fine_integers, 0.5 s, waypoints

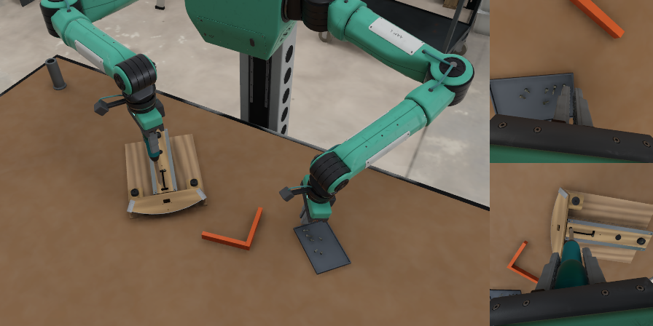R 608 32 232, -1 1 -100, -50 -87 0, 34. L 517 425 62, -3 -21 -98, -81 -56 15, 6. Base. Camera 1224 630 1034, -60 -33 -73, -47 88 0
60762,3154,23153,-30308,8152,161,3399,51712,42530,6227,26106,-13486,1052,616,0,0,0

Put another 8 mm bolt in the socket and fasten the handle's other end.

60759,3201,23262,-30304,8147,164,117,51018,43665,4280,28731,-12685,147,808,1,-2,-2
